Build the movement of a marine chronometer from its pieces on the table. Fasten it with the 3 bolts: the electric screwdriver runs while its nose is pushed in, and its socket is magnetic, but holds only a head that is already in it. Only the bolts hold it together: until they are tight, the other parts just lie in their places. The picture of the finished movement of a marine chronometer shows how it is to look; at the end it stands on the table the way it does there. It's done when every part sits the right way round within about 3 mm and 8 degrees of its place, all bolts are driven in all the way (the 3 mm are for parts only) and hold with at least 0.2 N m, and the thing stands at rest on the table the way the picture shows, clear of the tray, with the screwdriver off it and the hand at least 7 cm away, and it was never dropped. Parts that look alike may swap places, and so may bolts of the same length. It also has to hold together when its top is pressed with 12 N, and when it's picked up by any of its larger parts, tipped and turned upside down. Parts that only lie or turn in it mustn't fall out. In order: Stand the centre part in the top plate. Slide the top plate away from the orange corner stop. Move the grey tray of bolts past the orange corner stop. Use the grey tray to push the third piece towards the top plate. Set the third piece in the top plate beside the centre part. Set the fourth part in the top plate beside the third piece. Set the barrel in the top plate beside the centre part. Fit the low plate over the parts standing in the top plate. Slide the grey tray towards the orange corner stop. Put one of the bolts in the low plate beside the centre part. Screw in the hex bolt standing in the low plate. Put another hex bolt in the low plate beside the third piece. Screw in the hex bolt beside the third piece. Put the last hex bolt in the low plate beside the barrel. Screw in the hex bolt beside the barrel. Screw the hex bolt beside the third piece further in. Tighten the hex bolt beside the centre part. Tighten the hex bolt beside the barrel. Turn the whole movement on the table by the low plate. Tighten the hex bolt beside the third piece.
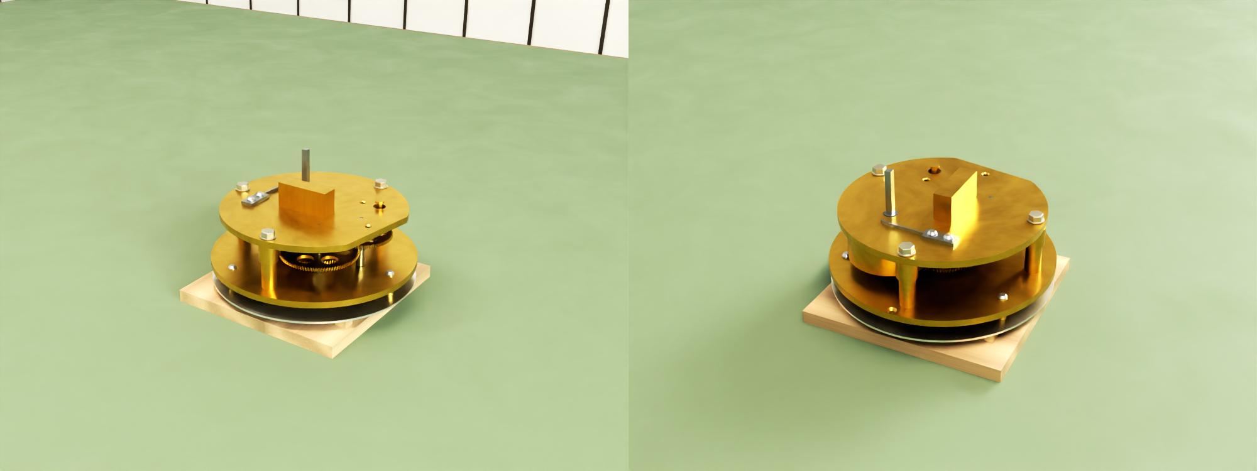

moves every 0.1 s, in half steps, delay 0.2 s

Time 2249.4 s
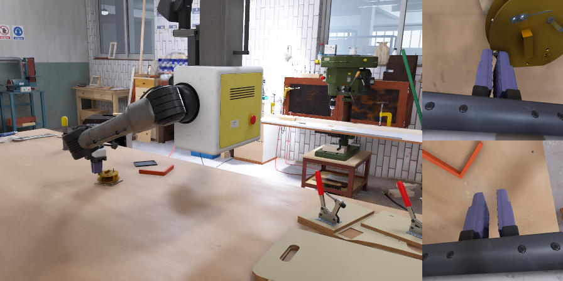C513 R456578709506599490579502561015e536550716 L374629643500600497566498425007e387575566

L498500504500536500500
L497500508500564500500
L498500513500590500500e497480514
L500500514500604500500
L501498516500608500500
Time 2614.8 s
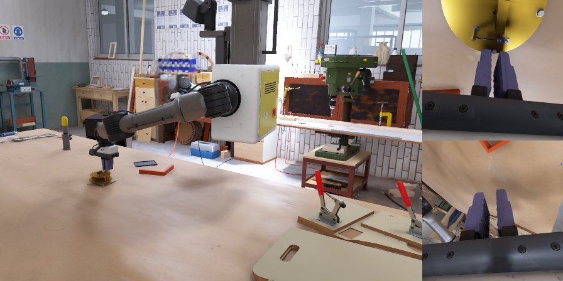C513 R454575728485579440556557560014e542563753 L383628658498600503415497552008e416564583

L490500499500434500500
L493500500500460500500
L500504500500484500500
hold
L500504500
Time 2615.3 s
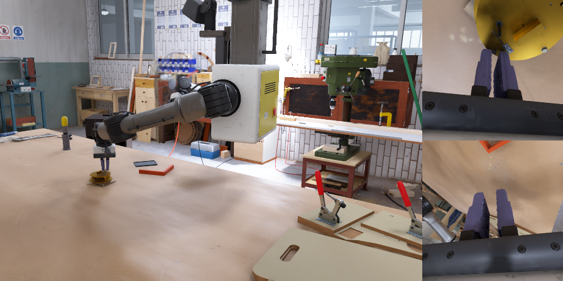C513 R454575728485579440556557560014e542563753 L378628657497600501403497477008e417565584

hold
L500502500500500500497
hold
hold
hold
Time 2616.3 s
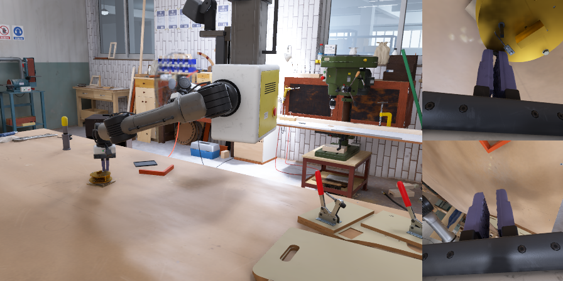C513 R454575728485579440556557560014e542563753 L379629657497600501403497477005e417566584

L511500496500598500500e495490491
L512500493498600501500
L511500491498600501500
L508500490500602500500
L505500490500602500500
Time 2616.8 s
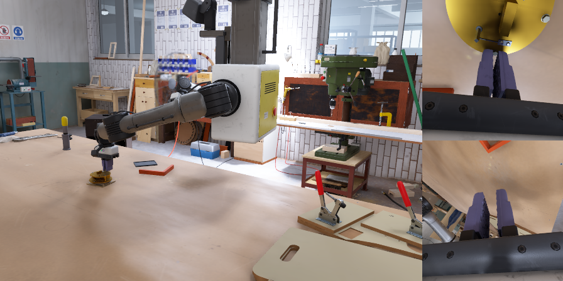C513 R454575728485579440556557560014e542563753 L383629658498600503415497552005e416564582

L504500488500602500500e494488490
L502500487500602500500
L499500487500602500500
L496500486498602501500
L492500486500600500500
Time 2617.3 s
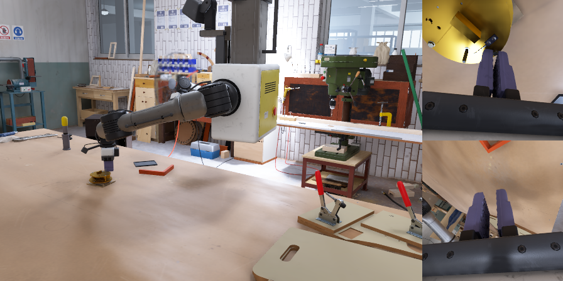C513 R454575728485579440556557560014e542562753 L388629655502600503491497600005e415562579

L489500490501586502500e496490493
L490500495501566502514
L495500499500540500507
L497500499500516500500
hold
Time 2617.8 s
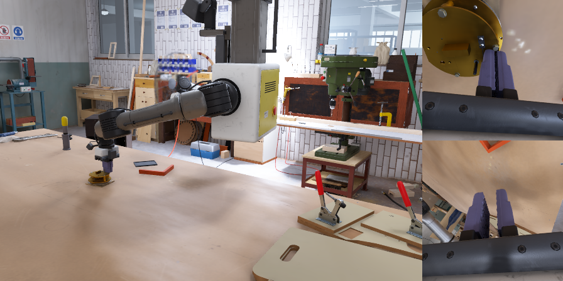C513 R454575728485579440556557560014e542562753 L388629650503600501566497575001e414561577

L495500496500500500497
L496500498500500500497
hold
L501498502
L500494500
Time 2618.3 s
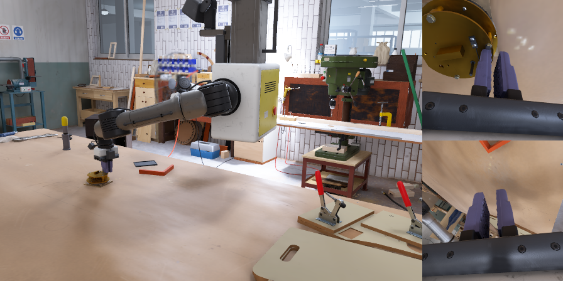C513 R454575728485579440556557560014e542562753 L387629649504600501572497570008e414561577

L499494498500498500497
hold
hold
hold
L500500500500500500497
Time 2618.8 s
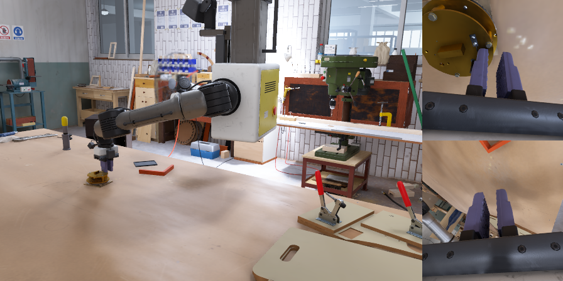C513 R454575728485579440556557560014e542562753 L387628650504600501571497570015e414560577

hold
hold
hold
hold
hold
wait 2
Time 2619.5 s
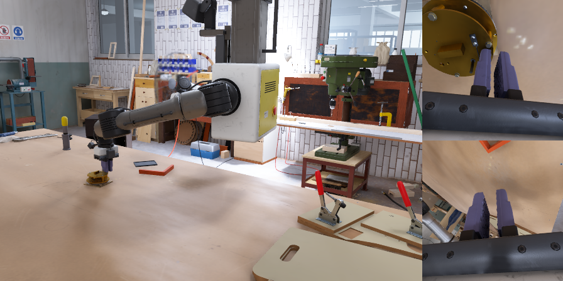C513 R454575728485579440556557560014e542562753 L387628650504600501571497570009e413560576

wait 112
L497500499500494500500
L488498500499476503500
L485498502499452503500
L491498508500426500500
L500500512500406500500e502504511
L504500514500398500500
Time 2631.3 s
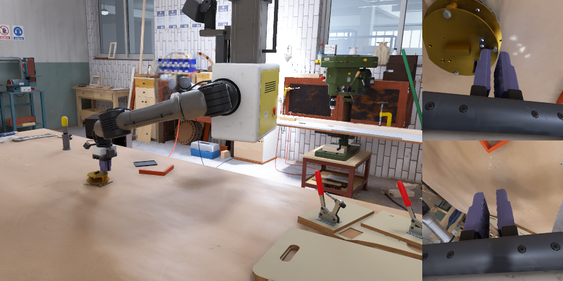C513 R454575728485579440556557560014e542562753 L385628650502600501558498582009e414561577

L501500513500398500500
L498500513500398500500
L496502512500398500500e505502516
L493500511500398500500
L490498511500398500500
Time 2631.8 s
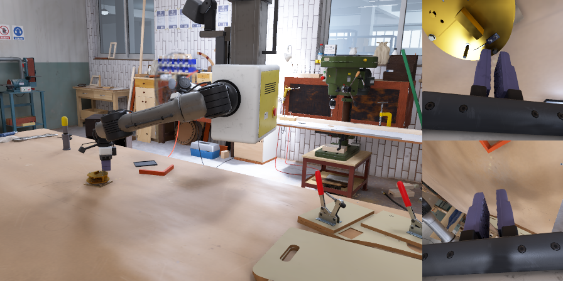C513 R454575728485579440556557560014e542563753 L384628656500600503463497593009e415563580

L489500509500398500500
L490500506498398501500
L490502503500398500500e504500511
L489502502500404500500
L490500499500422500500
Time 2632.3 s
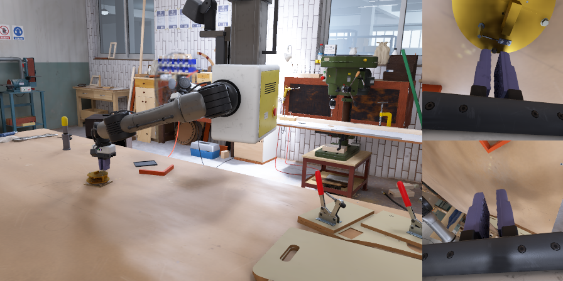C513 R454575728485579440556557560014e542563753 L379628658498600502403497525009e416564584

L493500500500446500500
L496502500500474500500
hold
L500504500
hold
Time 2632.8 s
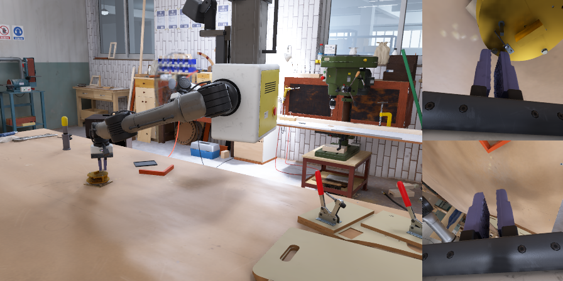C513 R454575728485579440556557560014e542562753 L376628657497600500403497474009e417564586

hold
L500500500500500500497
hold
hold
hold
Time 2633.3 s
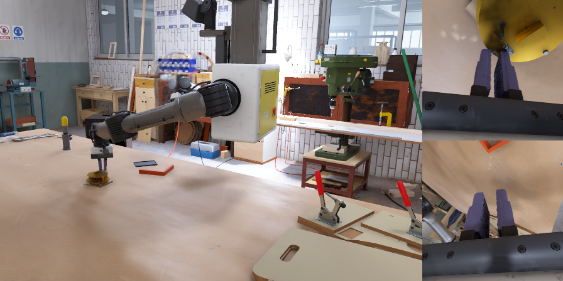C513 R454575728485579440556557560014e542562753 L376629657497600500403497474009e417565586

hold
hold
L500500500500506500500
L503500501500524500500
L505500501500548500500
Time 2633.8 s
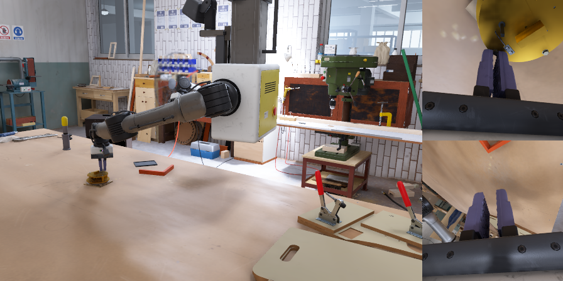C513 R454575728485579440556557560014e542562753 L376629657497600500403497475005e417565586

L509500499500574500500
L512500497501592502500e493492488
L513500494500600500500
L512500493500602500500
L509500492500602500500
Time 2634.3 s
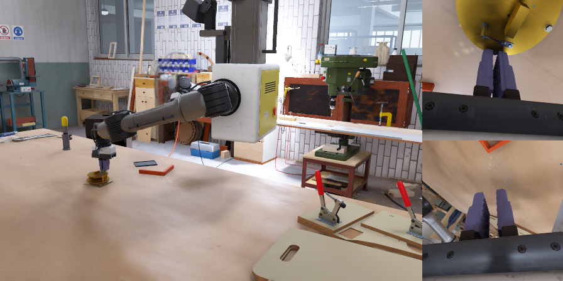C513 R454575728485579440556557560014e542562753 L379629658497600502403497525005e417564585

L508500490500602500500
L507500489500602500500e492492486
L504500488500602500500
L502500487500602500500
L499500487500602500500
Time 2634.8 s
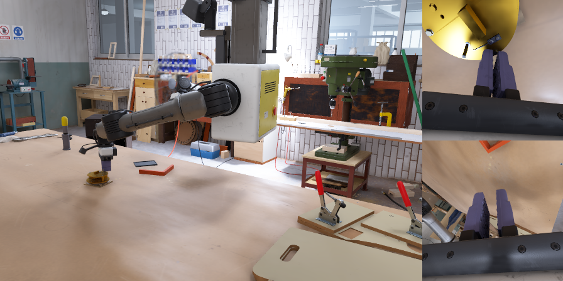C513 R454575728485579440556557560014e542562753 L384629655500600503472497596005e415563581

L497500488500602500500e494490490
L493500488500596500500
L491500493500576500500
L492500495501552502504
L495502499501528502500
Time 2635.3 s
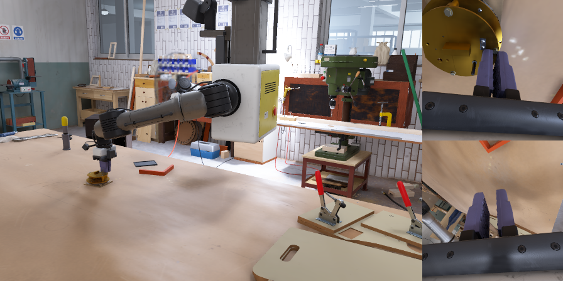C513 R454575728485579440556557560014e542563753 L385629650503600501557497582005e414561578

hold
hold
L497500499
L497498499
L497496499
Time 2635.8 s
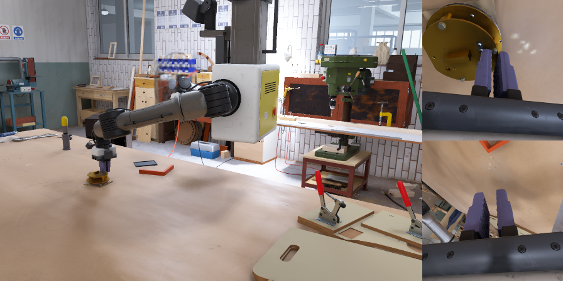C513 R454575728485579440556557560014e542563753 L385629649503600501571497570008e414561577

hold
L497496499
hold
hold
hold
hold
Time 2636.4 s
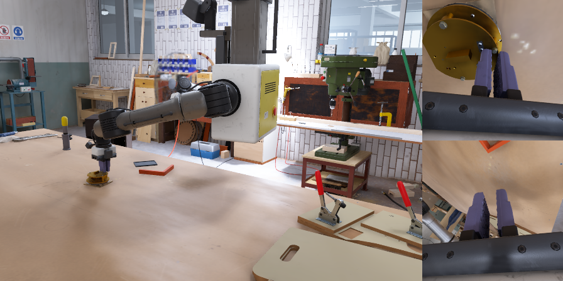C513 R454575728485579440556557560014e542563753 L385628649503600501571497571008e413561577

hold
hold
hold
hold
hold
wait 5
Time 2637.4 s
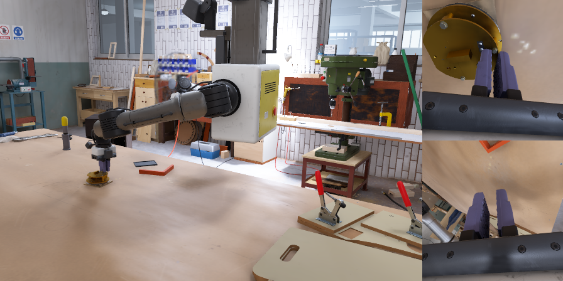C513 R454575728485579440556557560014e542563753 L385628649503600501571497571008e413561577

hold
hold
hold
hold
hold
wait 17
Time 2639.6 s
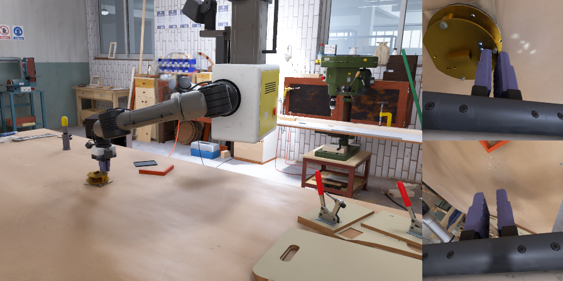C513 R454575728485579440556557560014e542563753 L385628649503600501571497571008e413561577

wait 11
L500500500500484500500
L502500503499462498500
L504500507499434498500e502500511
L506500513500408500500
L504500514500394500500
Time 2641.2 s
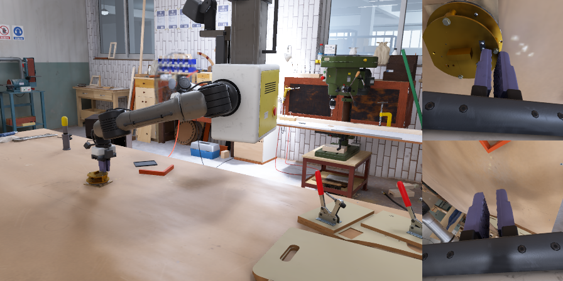C513 R454575728485579440556557560014e542563753 L384628650503600501561497579008e414561577

L502500515500392500500
L499500514500392500500e506502517
L498500515500392500500
L492500514500392500500
L491500512500390500500
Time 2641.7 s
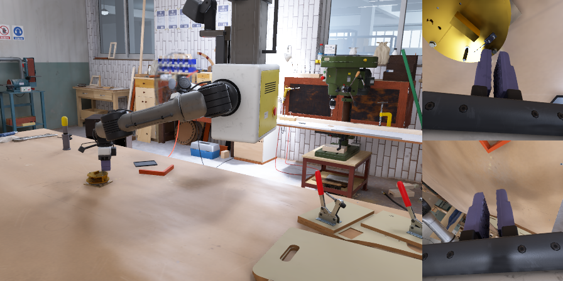C513 R454575728485579440556557560014e542562753 L384628655501600503484497599008e415562581

L488500507500390500500e503502512
L487500506500390500500
L486498504500392500500
L487498501500392500500
L486500497500392500500
